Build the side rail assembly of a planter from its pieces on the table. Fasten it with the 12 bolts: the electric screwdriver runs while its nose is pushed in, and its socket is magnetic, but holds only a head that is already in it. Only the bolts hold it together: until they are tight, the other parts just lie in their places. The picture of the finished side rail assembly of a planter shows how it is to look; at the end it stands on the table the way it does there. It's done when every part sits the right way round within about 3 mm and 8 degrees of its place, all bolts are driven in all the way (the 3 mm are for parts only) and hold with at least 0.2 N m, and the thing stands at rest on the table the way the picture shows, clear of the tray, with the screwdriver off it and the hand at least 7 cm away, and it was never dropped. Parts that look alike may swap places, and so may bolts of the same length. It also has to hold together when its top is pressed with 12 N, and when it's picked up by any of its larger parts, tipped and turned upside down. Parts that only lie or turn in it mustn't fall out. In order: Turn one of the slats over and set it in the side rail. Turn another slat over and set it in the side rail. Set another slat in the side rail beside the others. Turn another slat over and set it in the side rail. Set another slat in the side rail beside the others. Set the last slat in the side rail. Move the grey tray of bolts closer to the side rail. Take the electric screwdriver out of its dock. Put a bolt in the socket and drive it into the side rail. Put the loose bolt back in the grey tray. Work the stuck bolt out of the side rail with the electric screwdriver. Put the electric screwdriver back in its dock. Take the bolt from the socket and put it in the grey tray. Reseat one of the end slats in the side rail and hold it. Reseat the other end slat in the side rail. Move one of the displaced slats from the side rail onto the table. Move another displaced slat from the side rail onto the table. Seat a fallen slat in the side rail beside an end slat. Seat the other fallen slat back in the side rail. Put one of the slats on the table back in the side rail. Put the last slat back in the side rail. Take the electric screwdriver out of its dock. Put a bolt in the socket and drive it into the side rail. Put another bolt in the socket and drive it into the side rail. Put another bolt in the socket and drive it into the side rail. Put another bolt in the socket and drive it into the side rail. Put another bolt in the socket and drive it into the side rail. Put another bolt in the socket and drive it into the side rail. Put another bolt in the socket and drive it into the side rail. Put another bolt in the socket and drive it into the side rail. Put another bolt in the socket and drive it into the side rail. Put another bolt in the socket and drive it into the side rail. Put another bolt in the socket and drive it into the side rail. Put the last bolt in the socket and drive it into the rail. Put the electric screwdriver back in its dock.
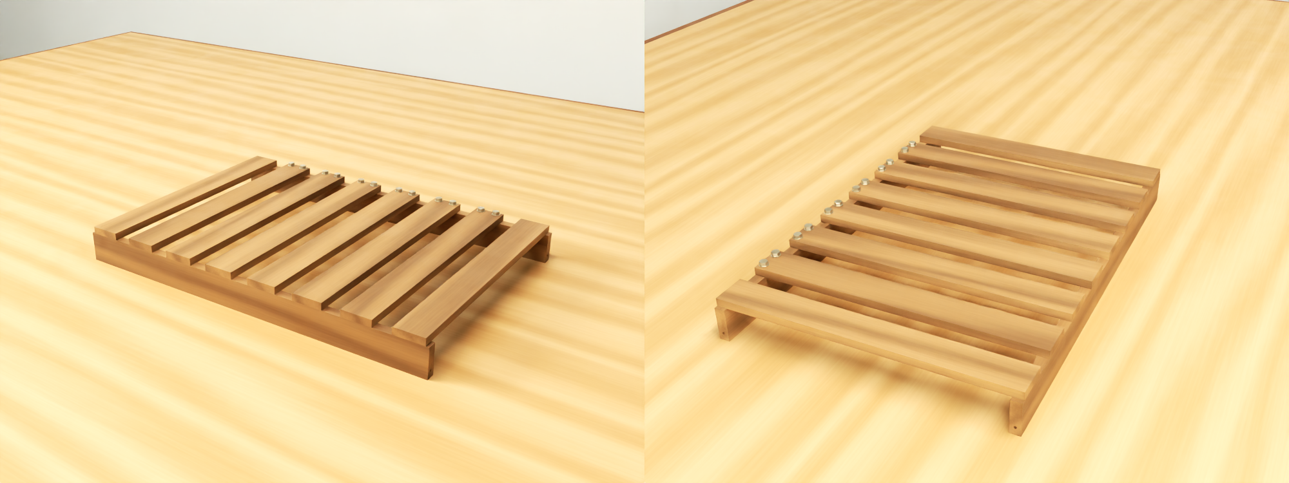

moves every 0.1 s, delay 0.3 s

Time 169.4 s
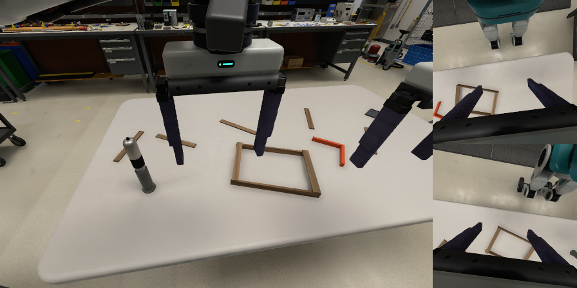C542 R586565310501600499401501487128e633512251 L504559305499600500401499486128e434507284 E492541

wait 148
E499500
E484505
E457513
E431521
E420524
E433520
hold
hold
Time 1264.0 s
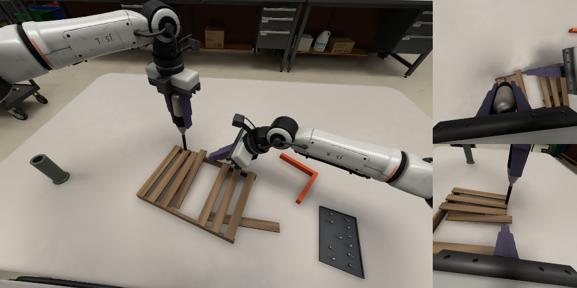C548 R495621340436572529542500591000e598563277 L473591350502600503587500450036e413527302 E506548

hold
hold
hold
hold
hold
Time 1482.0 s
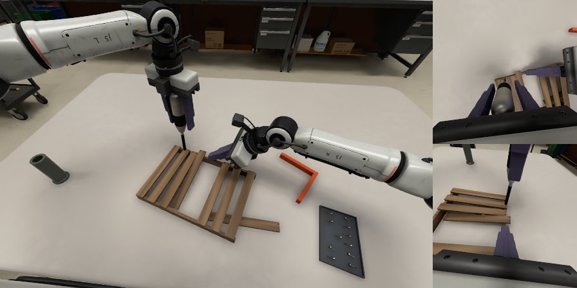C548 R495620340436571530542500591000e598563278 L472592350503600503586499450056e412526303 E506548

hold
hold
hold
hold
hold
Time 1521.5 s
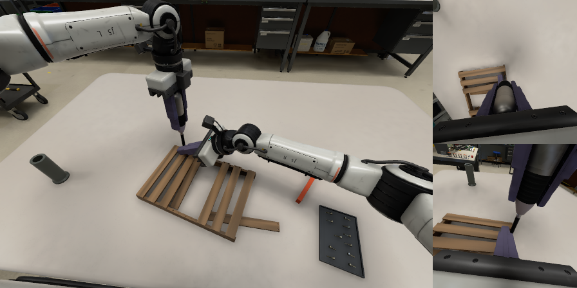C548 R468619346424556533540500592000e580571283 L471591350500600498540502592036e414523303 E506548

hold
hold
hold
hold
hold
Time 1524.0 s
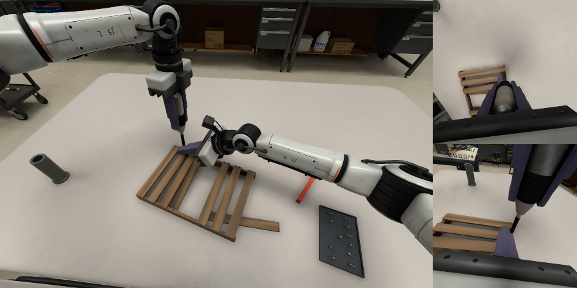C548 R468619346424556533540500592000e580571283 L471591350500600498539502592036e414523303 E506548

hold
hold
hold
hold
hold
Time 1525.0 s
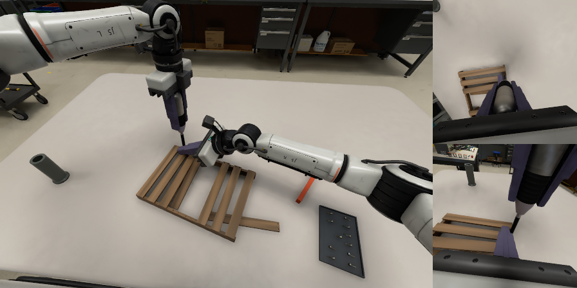C548 R468619346424556533540500592000e580570283 L471591350500600498540502592036e414523303 E506548

hold
hold
hold
hold
hold
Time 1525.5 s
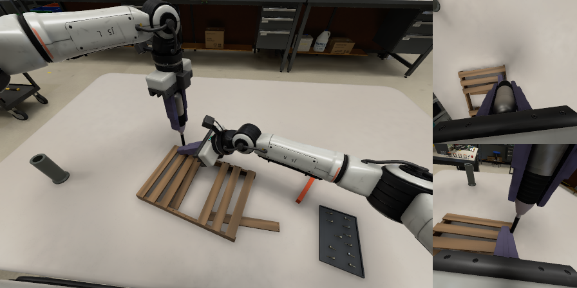C548 R468619346424556533540500592000e580570283 L471591350500600499540502592036e414523303 E506548

hold
hold
hold
hold
hold
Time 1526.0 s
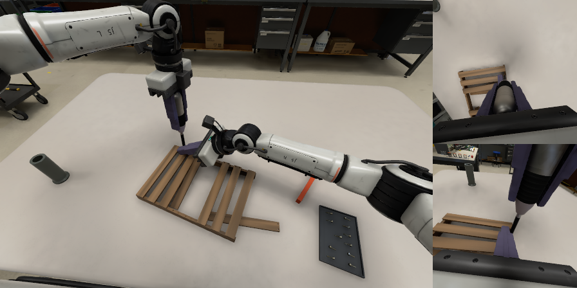C548 R468619346424556533540500592000e580570283 L471591350500600498539502592036e414523303 E506548

hold
hold
hold
L498501499502500499500
R506526499 L497501495505500498500
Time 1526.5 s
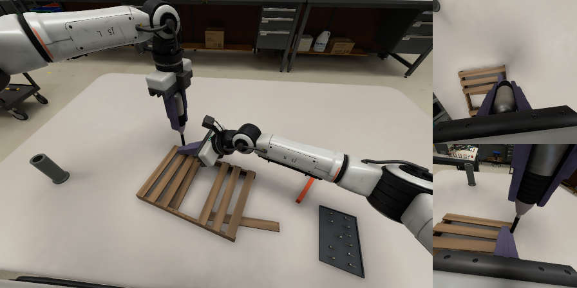C548 R468619346424556533540500592000e580571283 L471591350499600499540502592036e414523303 E506548

R506527499 L497501495505500498500
R506527499 L498501497503500498500
L498501497
hold
hold
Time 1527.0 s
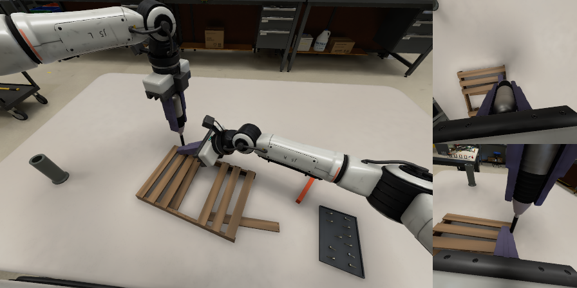C548 R467618346423556532539501592000e580571282 L471591349501600502539498592036e411523302 E506548

hold
hold
hold
hold
hold
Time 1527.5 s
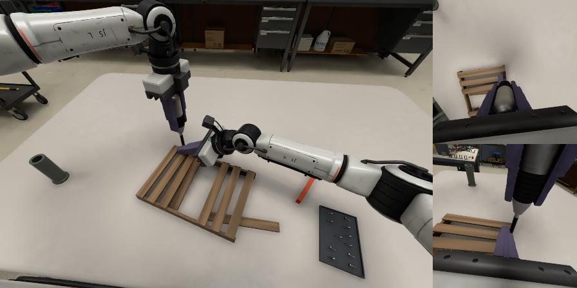C548 R467618346423555532539501592000e579571282 L471591349501600502539498592036e411523301 E506548

hold
hold
hold
hold
hold
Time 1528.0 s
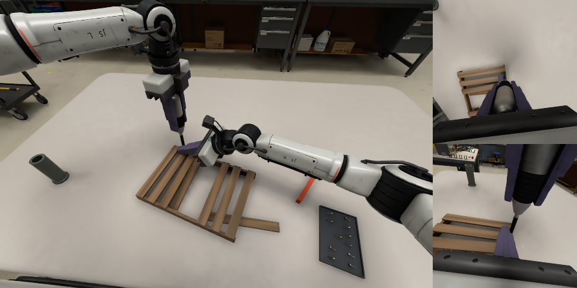C548 R467618346423555533539501592000e579571282 L471591349501600502539498592036e411523301 E506548

hold
hold
hold
hold
hold
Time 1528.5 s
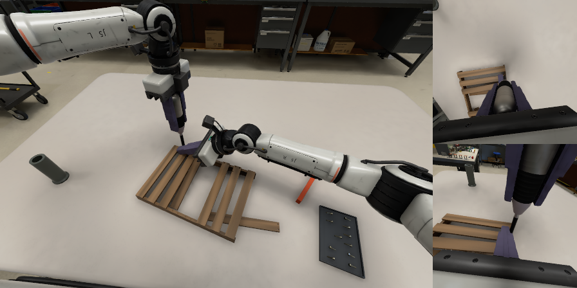C548 R467618346423555533539501592000e579571282 L471591349501600502539498592036e411523301 E506548

hold
hold
hold
hold
hold
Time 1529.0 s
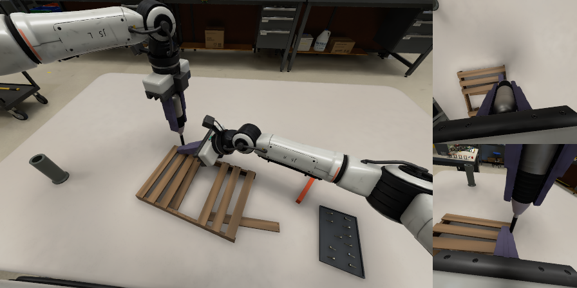C548 R467618346423555533540500592000e579571282 L471591349501600502539498592036e411523301 E506548

hold
hold
hold
hold
hold
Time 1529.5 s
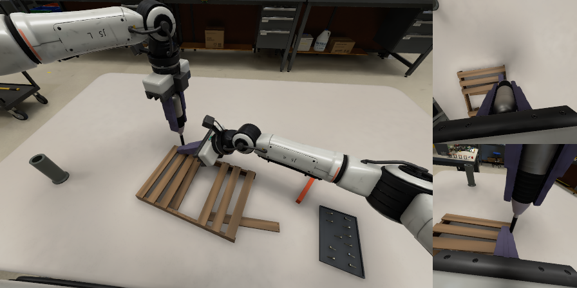C548 R467618346423555533540500592000e579571282 L471591349501600502539498592036e411523301 E506548

hold
hold
hold
hold
hold
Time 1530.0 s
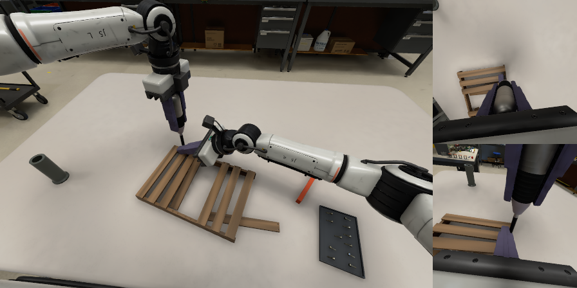C548 R467618346423555533540500592000e579571282 L471591349501600502539498592036e411523301 E506548

hold
hold
hold
hold
hold
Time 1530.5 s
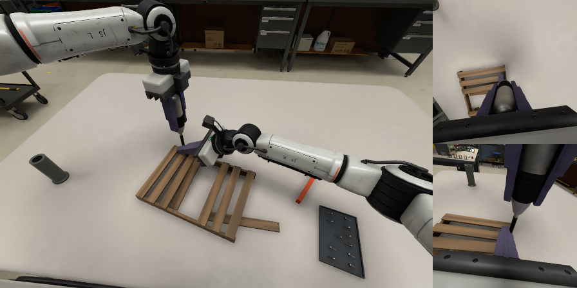C548 R467618346423555533540500592000e580571282 L471591349501600502539498592036e411523301 E506548

hold
hold
hold
hold
hold
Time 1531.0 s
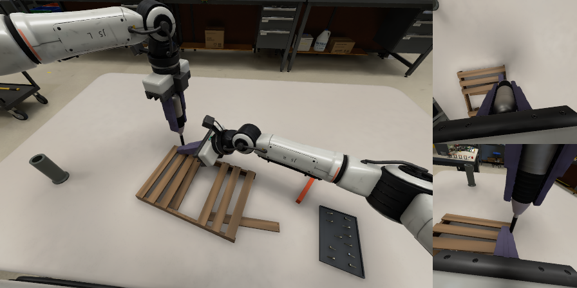C548 R467618346423555533540500592000e579571282 L471591349501600502539498592036e411523301 E506548

hold
hold
hold
hold
hold
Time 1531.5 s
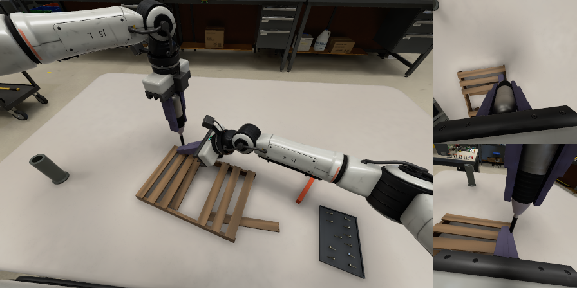C548 R467618346423555533539500592000e579571282 L471591349501600502539498592036e411523301 E506548

hold
hold
hold
hold
hold
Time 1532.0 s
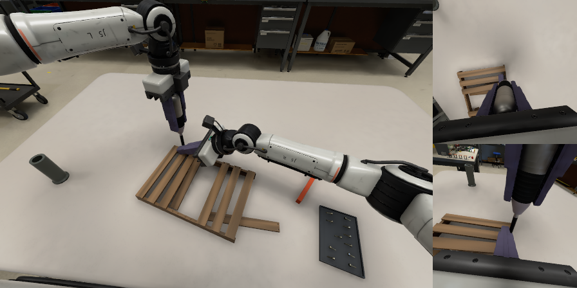C548 R467618346423555533539501592000e580571282 L471591348501600502539498592036e411523301 E506548

hold
hold
hold
hold
hold
